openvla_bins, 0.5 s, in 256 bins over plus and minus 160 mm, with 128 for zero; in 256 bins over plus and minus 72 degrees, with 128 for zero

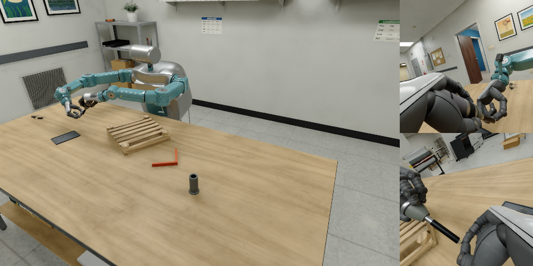R -757 -114 1570, 89 39 22, -16 74 -66, 0, tips 17 39 106, 19 51 108, 7 45 62. L -689 -171 1490, -51 50 70, 86 22 47, 25, tips 18 -27 123, 23 -67 124, 5 -67 124. Base. Camera 761, -2 -87 -49

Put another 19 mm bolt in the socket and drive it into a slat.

128 128 128 128 128 128 0 128 128 128 128 128 128 128 128 128 129 129 127 143 116 111 25 128 128 128 128 128 128 128 128 128 128 128 128
